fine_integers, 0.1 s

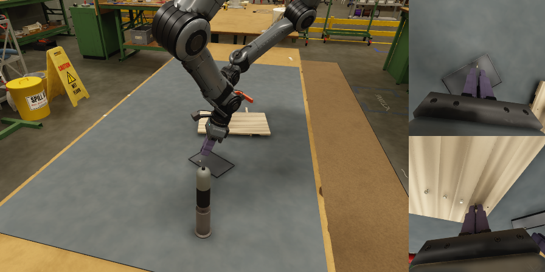R 348 32 40, 10 27 -96, -94 35 0, 6. L 240 237 54, 25 25 -94, 71 -70 0, 9. Base. Camera -255 855 626, 53 -65 -54, -78 -63 1
34816,3244,4027,-16525,23753,2407,596,23995,23656,5418,-27351,-11412,-4973,909,0,0,0

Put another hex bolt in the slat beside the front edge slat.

34665,2875,3965,-15741,22633,3551,0,24010,23677,5406,-27345,-11411,-4979,954,0,6,0
